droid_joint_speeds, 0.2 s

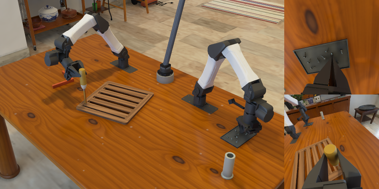R joints 3 33 78 60 24 99, 489 -107 191, 2 92 -40, 100 -2 1, 31. L joints -76 19 107 54 90 -13, 121 589 15, 0 0 -100, -89 46 0, 1. Camera 1321 1198 1026, -58 -61 -54, -72 69 -2

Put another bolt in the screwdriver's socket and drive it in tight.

[0.00, 0.00, 0.01, -0.02, 0.00, 0.03, 0.72, 0.00, -0.01, -0.04, 0.06, 0.00, 0.00, 1.00]
